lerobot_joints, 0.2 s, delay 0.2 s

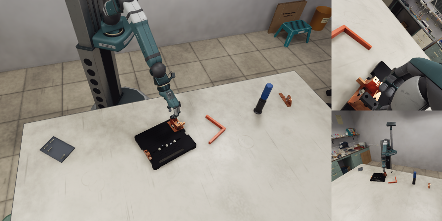R joints 42 48 85 9 -2, 575 -443 106, 0 -2 -100, 76 -65 1, 27, tips 15 25 124, 24 67 125, 6 68 125. Torso joints 606. Base. Camera 766 -1201 1047, -18 62 -76, 96 29 0
{"j1.pos": 41.8, "j2.pos": 48.3, "j3.pos": 84.8, "j4.pos": 9.2, "j5.pos": -1.6, "grip.pos": 28, "thumb_x.pos": 15.4, "thumb_y.pos": 25.4, "thumb_z.pos": 124.5, "index_x.pos": 24.1, "index_y.pos": 67.4, "index_z.pos": 125.3, "middle_x.pos": 6.5, "middle_y.pos": 68.0, "middle_z.pos": 124.8, "t1.pos": 606.0, "forward.pos": 0.0, "left.pos": 0.0, "turn_left.pos": 0.0}

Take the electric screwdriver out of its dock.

{"j1.pos": 42.5, "j2.pos": 46.9, "j3.pos": 84.4, "j4.pos": 11.4, "j5.pos": -1.6, "grip.pos": 28, "thumb_x.pos": 15.5, "thumb_y.pos": 24.8, "thumb_z.pos": 124.5, "index_x.pos": 24.1, "index_y.pos": 67.5, "index_z.pos": 125.3, "middle_x.pos": 6.4, "middle_y.pos": 67.2, "middle_z.pos": 124.8, "t1.pos": 605.9, "forward.pos": -0.1, "left.pos": 0.0, "turn_left.pos": 0.0}
